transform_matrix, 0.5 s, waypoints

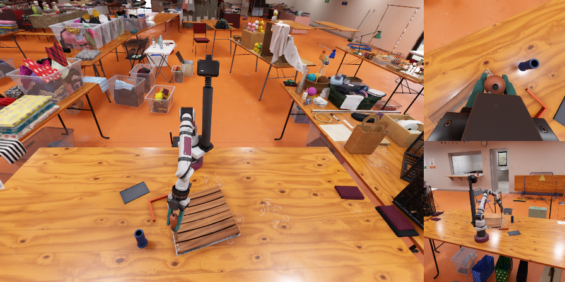R 434 357 195, 40 11 -91, 26 -97 0, 34. Camera 667 728 979, -61 -50 -62, -66 75 5
matrix: 0.878 0.261 0.402 0.434 0.238 -0.965 0.106 0.357 0.416 0.003 -0.910 0.195; gripper: 0.034

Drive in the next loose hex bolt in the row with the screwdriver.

matrix: 0.877 0.260 0.404 0.434 0.239 -0.966 0.104 0.357 0.417 0.005 -0.909 0.191; gripper: 0.000
